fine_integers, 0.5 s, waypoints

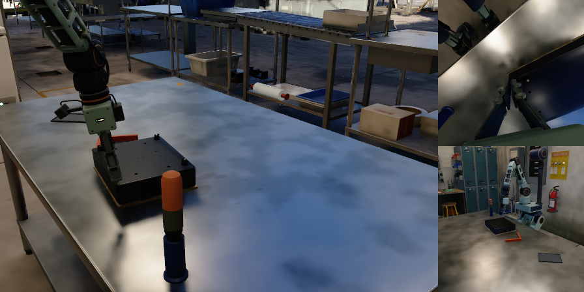R 409 89 96, 12 -3 -99, 35 94 2, 4. Base. Camera 83 -780 532, 54 75 -38, 81 -59 -1
40869,8885,9568,5376,29685,-65,441,0,0,0

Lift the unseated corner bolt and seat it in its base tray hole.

40835,8665,9366,5374,29665,-64,0,0,-12,0
